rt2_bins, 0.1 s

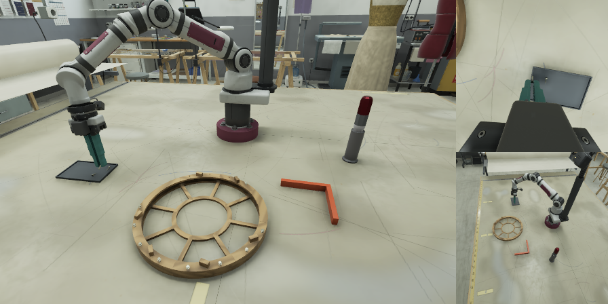R 371 -351 50, 10 10 -99, 9 -99 -9, 6. Camera 882 136 418, -85 -17 -49, -19 98 -1

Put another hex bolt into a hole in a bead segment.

0 127 145 132 136 131 116 255
